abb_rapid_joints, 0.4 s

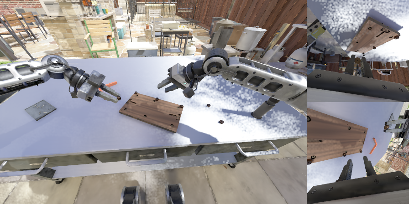R joints 74 49 -72 114 -100 54 64, 479 -64 170, 37 62 -69, -12 77 62, 33. L joints 88 60 -94 100 -47 58 102, 445 141 151, -2 -76 -65, 98 -15 14, 19. Torso joints 326. Base. Head -2 45. Camera 121 -3 442, 71 -3 -71, -4 -100 0
T_ROB_R: MoveAbsJ [74.3,49.2,-71.9,113.8,-100.0,53.5,64.1], vmax, fine, tool0;
T_ROB_R: g_MoveTo 33.0;
T_ROB_L: MoveAbsJ [88.4,59.6,-94.1,99.6,-47.1,57.8,102.1], vmax, fine, tool0;
T_ROB_L: g_MoveTo 18.8;
Set_torso [326.4];
Set_base [0.0,0.0,0.0];
Set_head [-2.4,44.9];

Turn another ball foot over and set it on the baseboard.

T_ROB_R: MoveAbsJ [67.4,44.2,-68.0,116.0,-108.0,40.6,83.1], vmax, fine, tool0;
T_ROB_L: MoveAbsJ [72.7,47.4,-83.2,86.5,-24.1,56.2,86.0], vmax, fine, tool0;
T_ROB_L: g_MoveTo 13.9;
